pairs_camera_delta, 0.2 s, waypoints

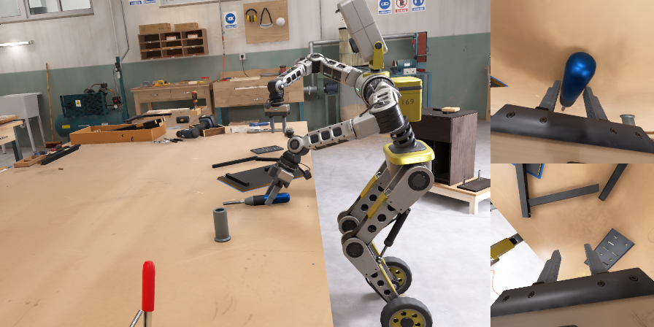R 160 -158 2066, 9 96 26, -92 -2 39, 45. L 77 120 1462, -48 86 20, 5 25 -97, 44. Base. Camera 521, -8 -96 -26

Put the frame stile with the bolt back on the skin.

L: position x=+0 y=-2 z=-1 grip=+3
